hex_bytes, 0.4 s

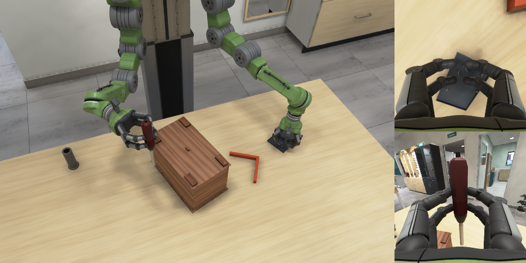R -147 792 652, 76 -7 -64, -64 3 -77, 23, tips 18 -20 145, 18 19 145, -18 19 145, -18 -20 145. L 402 1197 947, -7 98 -16, -91 0 41, 11, tips 18 13 130, 18 -13 130, -18 -13 130, -18 13 131. Base. Camera 1988, 0 76 65, 100 0 0

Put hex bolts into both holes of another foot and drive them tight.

800800800800800800F048008008008008008008008008008008008007F87FC824800800800F118007E77F280082C7EF8008317EE8007C97EF800800800
